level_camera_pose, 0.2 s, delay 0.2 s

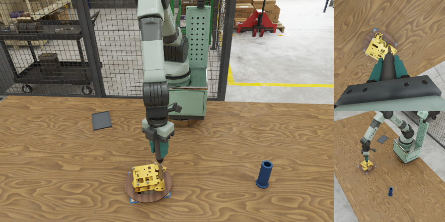R -44 601 634, 0 100 0, 81 0 -58, 30. Camera 806, -2 57 82, 100 3 0
R489650408500600500581500442030

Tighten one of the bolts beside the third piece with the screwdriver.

R489652408500600500581500442000
